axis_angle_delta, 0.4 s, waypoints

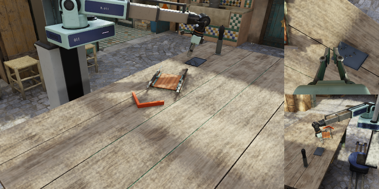R 523 515 84, -23 -15 -96, -54 84 0, 10. Base. Camera 1292 -750 610, -60 63 -50, 73 68 0

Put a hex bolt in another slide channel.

position: -2.7 4.3 -1.0; rotation: -0.07 0.19 -0.98 18.5
base: 0.0 0.0 0.0
